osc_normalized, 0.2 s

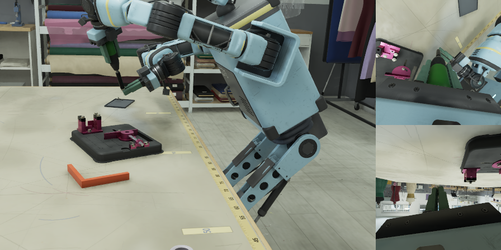R 491 -42 133, 87 9 -48, -23 94 -25, 5. L 541 8 268, -27 -32 -91, -75 -53 41, 36. Base. Camera 567 1636 488, -18 -94 -28, -98 18 4

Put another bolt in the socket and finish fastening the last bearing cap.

[0.000, 0.000, 0.000, 0.000, 0.000, 0.000, 1.00, -0.002, -0.004, 0.003, -0.137, -0.166, -0.472, 1.00, 0.000, 0.000, 0.000]
